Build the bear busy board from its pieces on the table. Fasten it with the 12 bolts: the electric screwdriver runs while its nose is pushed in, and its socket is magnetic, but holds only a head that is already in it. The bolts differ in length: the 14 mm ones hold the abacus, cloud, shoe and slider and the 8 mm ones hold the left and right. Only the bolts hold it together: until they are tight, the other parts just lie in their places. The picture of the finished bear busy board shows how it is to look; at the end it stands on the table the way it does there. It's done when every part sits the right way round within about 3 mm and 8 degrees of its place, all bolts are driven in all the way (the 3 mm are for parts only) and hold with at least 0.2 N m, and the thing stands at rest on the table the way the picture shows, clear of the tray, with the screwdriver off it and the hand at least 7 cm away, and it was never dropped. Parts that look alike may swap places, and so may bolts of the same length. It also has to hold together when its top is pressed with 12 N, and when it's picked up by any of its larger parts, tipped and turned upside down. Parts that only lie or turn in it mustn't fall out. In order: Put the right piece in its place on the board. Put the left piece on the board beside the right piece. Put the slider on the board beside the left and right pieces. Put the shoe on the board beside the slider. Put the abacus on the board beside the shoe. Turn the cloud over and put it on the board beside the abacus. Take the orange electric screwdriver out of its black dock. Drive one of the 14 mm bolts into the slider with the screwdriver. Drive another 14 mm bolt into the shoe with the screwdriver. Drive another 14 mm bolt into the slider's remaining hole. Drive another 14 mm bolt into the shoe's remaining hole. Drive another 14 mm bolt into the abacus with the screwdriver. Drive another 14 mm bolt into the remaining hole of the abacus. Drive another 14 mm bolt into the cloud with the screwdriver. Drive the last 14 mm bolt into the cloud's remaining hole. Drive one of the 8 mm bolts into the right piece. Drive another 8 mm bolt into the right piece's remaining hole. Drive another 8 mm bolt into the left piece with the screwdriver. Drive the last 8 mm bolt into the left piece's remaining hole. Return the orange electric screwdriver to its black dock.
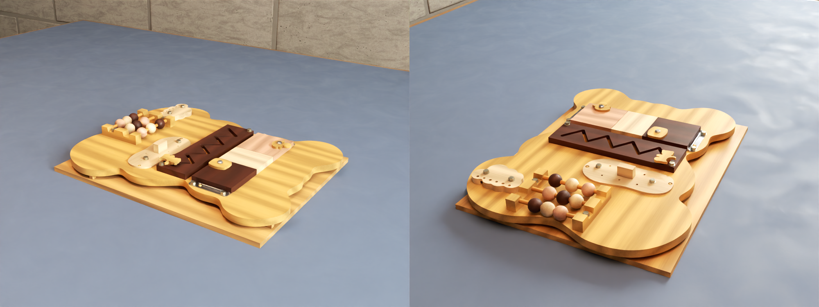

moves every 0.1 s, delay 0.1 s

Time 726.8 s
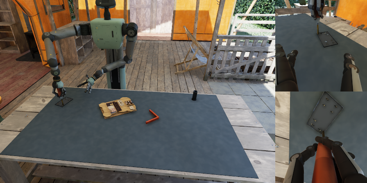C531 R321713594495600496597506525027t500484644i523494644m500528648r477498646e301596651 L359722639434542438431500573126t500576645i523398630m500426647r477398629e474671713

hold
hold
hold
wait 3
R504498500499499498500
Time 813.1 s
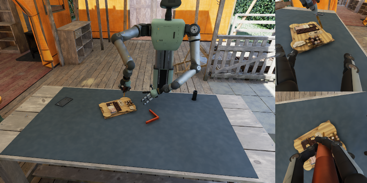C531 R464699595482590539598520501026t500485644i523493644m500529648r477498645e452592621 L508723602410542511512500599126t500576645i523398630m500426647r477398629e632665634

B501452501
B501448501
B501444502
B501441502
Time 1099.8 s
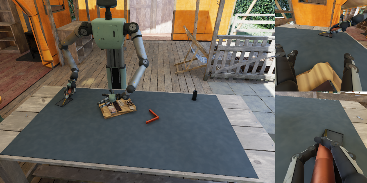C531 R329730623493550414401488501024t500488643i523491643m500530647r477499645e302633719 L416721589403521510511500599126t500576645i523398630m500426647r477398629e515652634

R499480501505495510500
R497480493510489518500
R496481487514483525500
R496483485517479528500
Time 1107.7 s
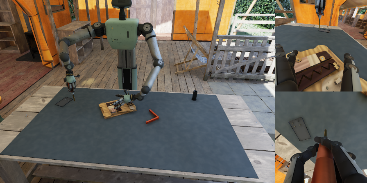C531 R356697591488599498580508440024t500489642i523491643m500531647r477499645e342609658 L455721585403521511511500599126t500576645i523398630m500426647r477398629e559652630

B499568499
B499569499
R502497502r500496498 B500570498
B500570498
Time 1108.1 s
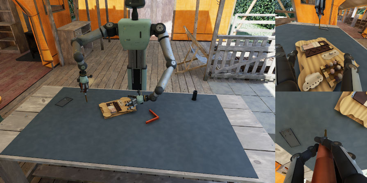C531 R386697589488599498579508440024t500489642i523491643m500531647r477498645e372609655 L485721582403521511512500599126t500576645i523398630m500426647r477398629e589652626

B500570499
B500570499
B500569499
Rr500496499 B500566499
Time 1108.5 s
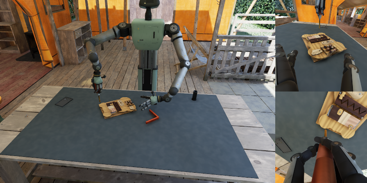C531 R416697586488599498579508439024t500489642i523491643m500531647r477498645e402609652 L515721579403521512512500599126t500576645i523398630m500426647r477398629e620652622

B500563499
B500560498
Rr500495498 B500555498
B500550499
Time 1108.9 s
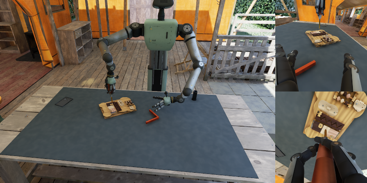C531 R444697583488599498579508439024t500489642i523491643m500531647r477499645e429609650 L542721576403521512512500599126t500576645i523398630m500426647r477398629e645652619

B500545500
B500539499
B500532499
B500526500
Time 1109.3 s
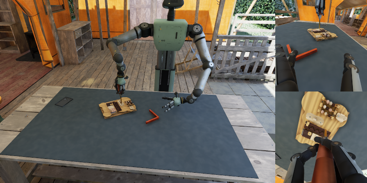C531 R462697581488599498579509439024t500489642i523491643m500531647r477499645e446609648 L561721574403521512513500599126t500576645i523398630m500426647r477398629e663652617

B500519500
B499512499
B499505500
hold
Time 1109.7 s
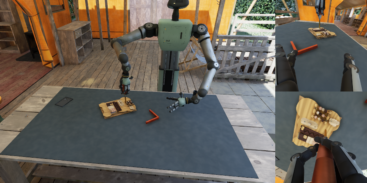C531 R470697581488599498579509439024t500489642i523491643m500531647r477499645e452609647 L568721573403521513513500599126t500576645i523398630m500426647r477398629e669652616

Rr500495497
hold
hold
Rr500496498
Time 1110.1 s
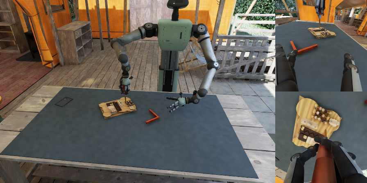C531 R469697581488599498579508439024t500489642i523491643m500531647r477498645e452609647 L568721573403521512513500599126t500576645i523398630m500426647r477398629e669652616

hold
hold
hold
hold
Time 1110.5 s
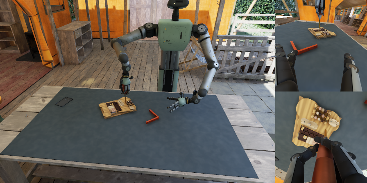C531 R469697581488599498579508439024t500489642i523491643m500531647r477498645e452609647 L568721573403521512513500599126t500576645i523398630m500426647r477398629e669652616

Ri500497498
Rr500496499
hold
Ri500498499
hold
Rr500495497
Ri500499499
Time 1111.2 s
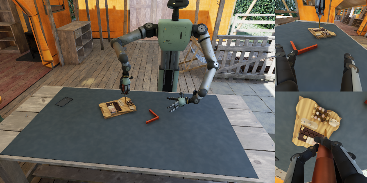C531 R469697581488599498579508439024t500489642i523491642m500531647r477499645e452609647 L568721573403521512513500599126t500576645i523398630m500426647r477398629e669652616

hold
Rr500496498
hold
Rr500496499
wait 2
Ri500499500r500495498
hold
Rr500495497
Ri500498499
hold
Rr500496498
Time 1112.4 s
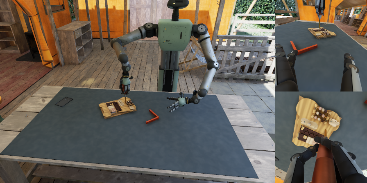C531 R469697581488599498579508439024t500489642i523491642m500531647r477498645e452609647 L568721573403521512513500599126t500576645i523398630m500426647r477398629e669652616

hold
hold
hold
hold
hold
hold
Rr500496499
hold
hold
Rr500495498
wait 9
R503497501500501500500i500499500 L499499501
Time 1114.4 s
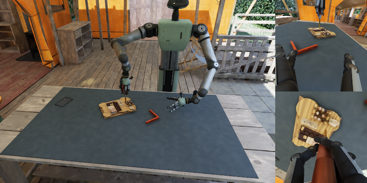C531 R469697581488599498579508439024t500489642i523491642m500531647r477498645e452609647 L568721573403521512513500599126t500576645i523398630m500426647r477398629e669652616

R506496500500504500500e503495492 L495499500500500499500
R512495499500509501500r500495497e505490486 L489499500500500498500
R519494498500516502500i500498499e508487479 L482499499499500496500
R525494497500521502500t500521488e512485473 L473500499499500494500
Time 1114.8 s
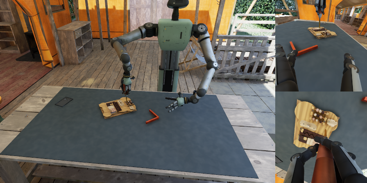C531 R474696580486599500569509428024t500489642i523491643m500531647r477498645e453605642 L563721573404525512513500599126t500576645i523398630m500426647r477398629e666652615

R529495495500525502500r500496498e517485468 L465499498499500493500
R527498495501525503500e519488469 L460499498499500493500
R521501496501520503500e518494474 L458499498499499492500
R516503498500515502500 L461499500499499493500
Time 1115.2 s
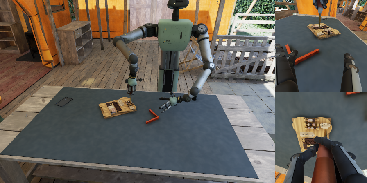C531 R485696577483598506540512409024t500489642i523491643m500531647r477498645e460600630 L545722571407535512513499599126t500576645i523398630m500426647r477398629e655653612

R510504500499509501500e510499489 L470498501499500494500
R507505501500504500500 L479499501499500495500e478494494
R504504501500502500500e505497494 L487500500499500497500
R503502502 L493501500
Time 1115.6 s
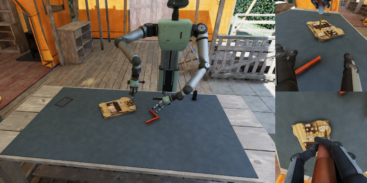C531 R487699577483598508531513406024t500489642i523491643m500531647r477498645e463600627 L535723571410542512513500599126t500576645i523398630m500426647r477398629e646651610

hold
hold
L501498502
hold
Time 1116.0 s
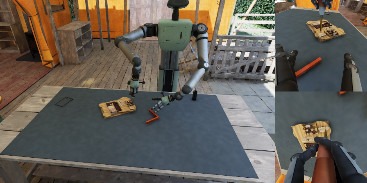C531 R487699577483598508531513406024t500489642i523491643m500531647r477498645e463600627 L534722571410542512513500599126t500576645i523398630m500426647r477398629e645651610

hold
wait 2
R501498501r500497499
hold
hold
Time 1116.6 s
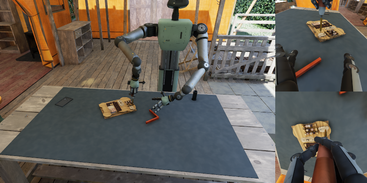C531 R487699577483598508531513406024t500489642i523491643m500531647r477498645e463600627 L534722571410542512513500599126t500576645i523398630m500426647r477398629e645651610

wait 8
Rr500496498
hold
hold
hold
hold
hold
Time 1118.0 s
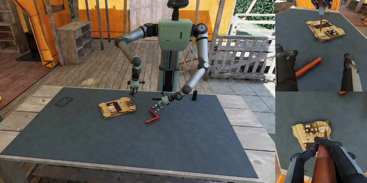C531 R487699577483598508531513406024t500489642i523491642m500531647r477498645e463600627 L534722571410542512513500599126t500576645i523398630m500426647r477398629e645651610

hold
hold
hold
Ri500497498
hold
hold
Ri500498499
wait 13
R501498500
R500501496502500500500e509496489
R499504492505500501500e518494480
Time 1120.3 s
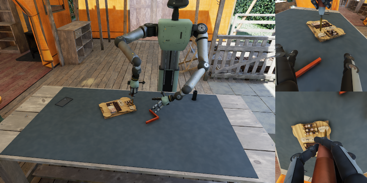C531 R487700576483598509531514406024t500489642i523491642m500531647r477498645e464599626 L534722571410542512513500599126t500576645i523398630m500426647r477398629e645651610

R501505489507500502500
R504505490508500502500e530501473
R504504495505500502500
R502501498501500501500e511498491
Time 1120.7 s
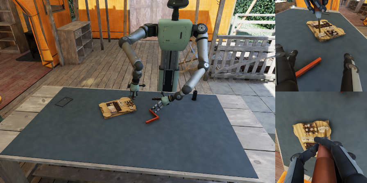C531 R487703572481596519531524408024t500489642i523491642m500531647r477498645e474599616 L534722571410542512513500599126t500576645i523398630m500426647r477398629e645651610

R500501502i500499500
R501501502r500497499e505497496
R501500501m500466487 Le500502499
R502499499i500498499e506496495
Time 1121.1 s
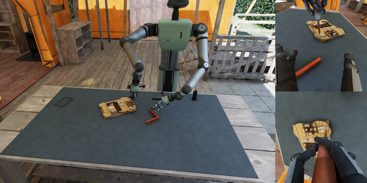C531 R487704572481596519531524408024t500489642i523491643m500531647r477498645e475598615 L534722571410542512513500599126t500576645i523398630m500426647r477398629e645651610

Le499500499
R501499500r500496498e505494495
R500498502
R500498503e503495497
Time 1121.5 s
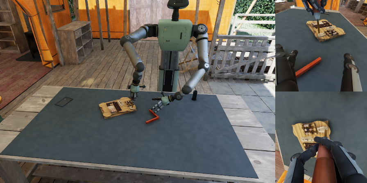C531 R487704572481596519531524408024t500489642i523491643m500531647r477498645e476595614 L534722571410542512513500599126t500576645i523398630m500426647r477398629e646652610

R499499507497500499500
R499499510494500498500
R498498512492500497500r500497499
R497498512491500497500
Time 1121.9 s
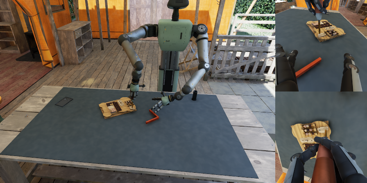C531 R487704575483598512531517406024t500489642i523491643m500531647r477498645e469593620 L534722571410542512513500599126t500576645i523398630m500426647r477398629e646652610

R498498509493500498500
hold
hold
hold
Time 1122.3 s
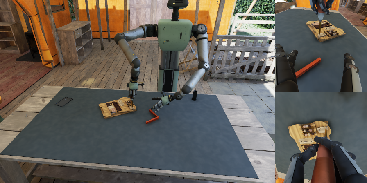C531 R486704577485599505531510406024t500489642i523491643m500531647r477498645e464593625 L534722571410542512513500599126t500576645i523398630m500426647r477398629e646652610

hold
Rr500496498
hold
hold
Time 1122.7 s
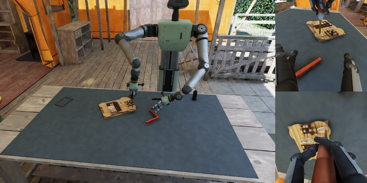C531 R486704577485599506531510406024t500489642i523491643m500531647r477498645e464593625 L534722571410542512513500599126t500576645i523398630m500426647r477398629e646652610

Rr500497499
Ri500498498
hold
Ri500498499
Ri500499500r500496498
hold
hold
Ri500498499
hold
Rr500497499
hold
hold
hold
Rr500496498
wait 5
Rr500497499
hold
hold
hold
Rr500496498
hold
hold
R502500501
R502503501
R501504501
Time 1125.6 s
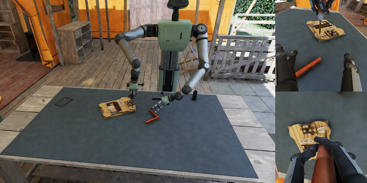C531 R486705577485599506531510406024t500489642i523491643m500531647r477498645e465593624 L534722571410542512513500599126t500576645i523398630m500426647r477398629e646652610

R501503501r500497499
R501503501
R501504501
hold
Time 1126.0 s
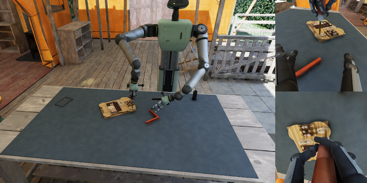C531 R486707577485599506531510406024t500489642i523491642m500530647r477498645e465594624 L534722571410542512513500599126t500576645i523398630m500426647r477398629e646652610

R501503502r500496498
hold
R500503502
R500503501r500497499
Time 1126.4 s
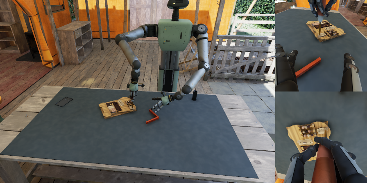C531 R486707577485599506532510406024t500489642i523491642m500530647r477498645e465594624 L534722571410542512513500599126t500576645i523398630m500426647r477398629e645652610

hold
R501503502
hold
R501503502
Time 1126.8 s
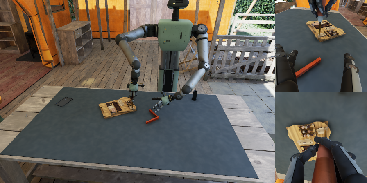C531 R486707577485599506532510406024t500489642i523491642m500530647r477498645e465595624 L534722571410542512513500599126t500576645i523398630m500426647r477398629e645652610

hold
R500504502r500496498
hold
R501503502
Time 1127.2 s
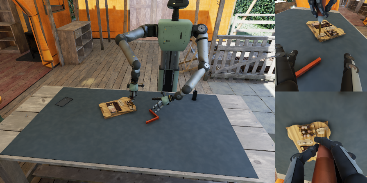C531 R486708577485599505532510406024t500489642i523490642m500530647r477498645e465595624 L534722571410542512513500599126t500576645i523398630m500426647r477398629e645652610

hold
Rr500497499
R500503502
hold
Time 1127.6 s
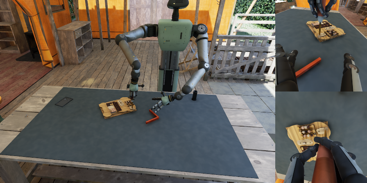C531 R486708577485599505532510406024t500489642i523490642m500530647r477498645e465595624 L534722571410542512513500599126t500576645i523398630m500426647r477398629e645652610

R501504502
hold
hold
R500503502
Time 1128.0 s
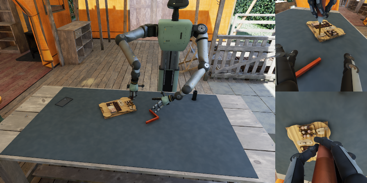C531 R486708577485599505532510406024t500489642i523490642m500530647r477498645e465595624 L534722571410542512513500599126t500576645i523398630m500426647r477398629e645652610

hold
hold
R500504502
hold
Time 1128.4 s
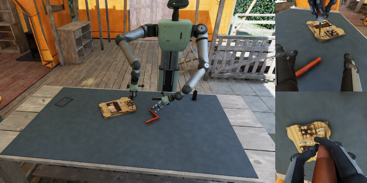C531 R486708577485599505532510406024t500489642i523490642m500530647r477498645e465595624 L534722571410542512513500599126t500576645i523398630m500426647r477398629e645652610

R501503502
hold
hold
R500504502
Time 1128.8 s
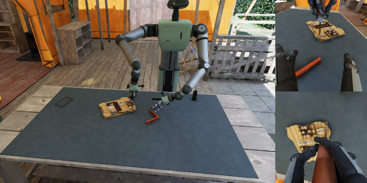C531 R486708577485599505532510406024t500489642i523490642m500530647r477498645e465595624 L534722571410542512513500599126t500576645i523398630m500426647r477398629e646652610

hold
R501503502
hold
hold
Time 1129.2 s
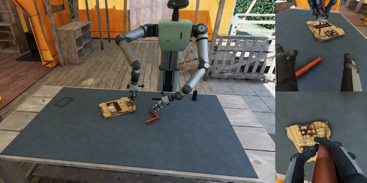C531 R486708577485599505532510406024t500489642i523490642m500530647r477498645e465595624 L534722571410542512513500599126t500576645i523398630m500426647r477398629e646652610

R500504502
hold
hold
Rr500496498
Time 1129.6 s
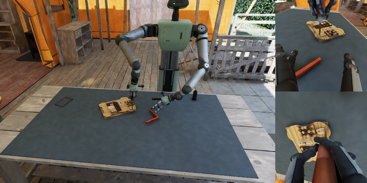C531 R486708577485599505532510406024t500489642i523490642m500530647r477498645e465595624 L534722571410542512513500599126t500576645i523398630m500426647r477398629e646652610

hold
hold
Ri500499500r500497499
hold
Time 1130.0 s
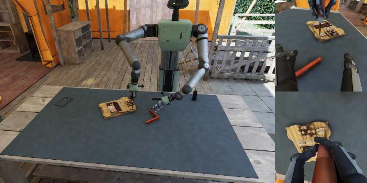C531 R486709576485599505532510406024t500489642i523490642m500530647r477498645e465595624 L534722571410542512513500599126t500576645i523398630m500426647r477398629e646652610

R501504502i500501500
hold
Ri500499499
Rr500499499
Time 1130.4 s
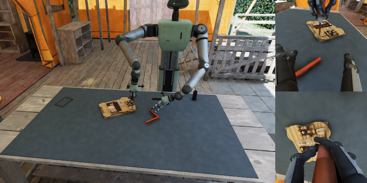C531 R486709576485599505532510406024t500489642i523490642m500531647r477497645e465595624 L534722571410542512513500599126t500576645i523398630m500426647r477398629e646652610

hold
Ri500500501
Rr500499500
Rm500465487
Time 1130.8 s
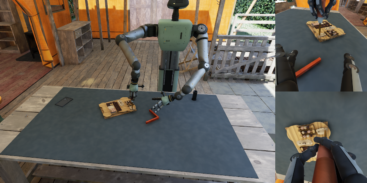C531 R486709576485599505532510406024t500489642i523490642m500531647r477497644e465595624 L534722571410542512513500599126t500576645i523398630m500426647r477398629e645652610

Ri500499499
hold
Rr500498499
hold
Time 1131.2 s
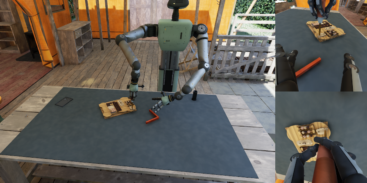C531 R486709576485599505532510406024t500489642i523490642m500531647r477497645e465595624 L534722571410542512513500599126t500576645i523398630m500426647r477398629e645652610

hold
Re496579529
hold
Rm500466487r500499500
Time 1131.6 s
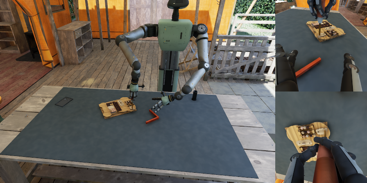C531 R488709576484599505532510406024t500488642i523490642m500530647r477496644e465607627 L534722571410542512513500599126t500576645i523398630m500426647r477398629e645651610

hold
hold
Ri500500501
Rt500519491i500502502m500469489r500501500
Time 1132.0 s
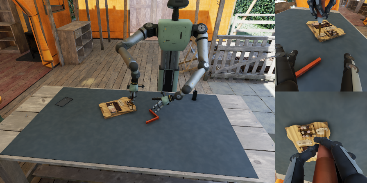C531 R486709576485599505532510406025t500488642i523490642m500530647r477497645e464615632 L534722571410542512513500599126t500576645i523398630m500426647r477398629e645651610

Rt500513494i500505503m500473492r500503501
Rt500508497i500507503m500477494r500506502
Rt500505499i500508503m500479495
R500503503500500499500t500502500i500508504m500480497e499497499
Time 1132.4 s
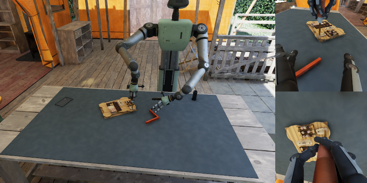C531 R486709576485599505532510406025t500488642i523492643m500531647r477499645e464615632 L534722571410542512513500599126t500576645i523398630m500426647r477398629e645651610

R500503503500500497500t500501501m500482497r500502501
R499503503499500497500t500500501m500483497e497496502
R500503503499500496500t500499500i500506502m500484497
R500503503499500495500m500485497e496496503
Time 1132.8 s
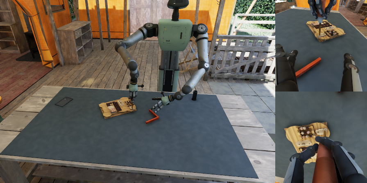C531 R486709576489599503532507405027t500485644i523494645m500530648r477500646e461612634 L534722571410542512513500599126t500576645i523398630m500426647r477398629e645651610

R500503503499500495500m500487498
R500502503499500496500t500501500r500502501e496496503
R501503503500500496500t500501500r500503501
R501503503500500496500m500489498
